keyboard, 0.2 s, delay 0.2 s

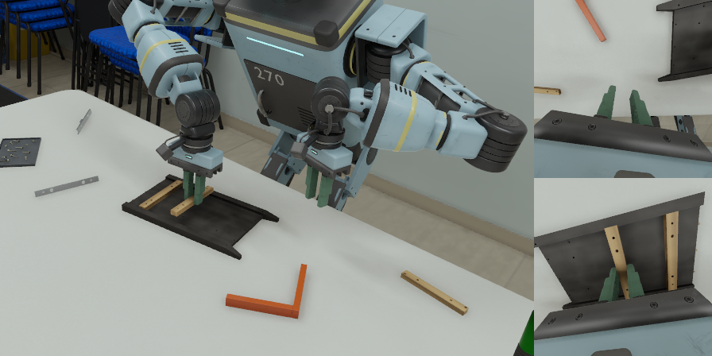R -110 660 1038, -2 100 -5, -88 0 48, 15. L 146 580 945, 0 100 0, -60 0 80, 26. Base. Camera 1461, 4 50 87, 100 -8 0

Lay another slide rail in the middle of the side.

R> x15
